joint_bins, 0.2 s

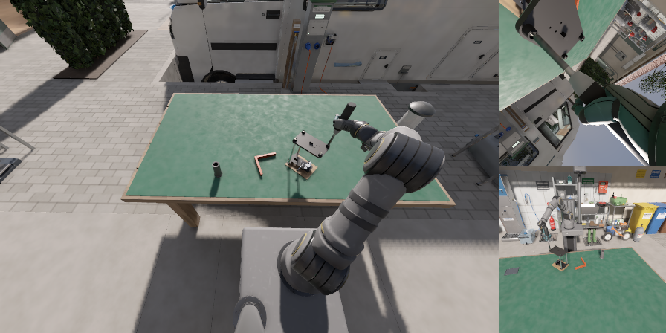R joints 38 33 0 95 -79 -59 -41, 607 -220 339, 95 -28 -13, 27 95 -14, 0, tips 30 52 87, 16 28 62, 5 28 61. Torso joints 597. Base. Head 1 55. Camera 12 160 799, 58 1 -82, 2 -100 0

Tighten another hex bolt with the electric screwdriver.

128 129 128 128 128 128 127 0 128 128 128 128 128 128 128 128 128 128 128 128 128 128 128
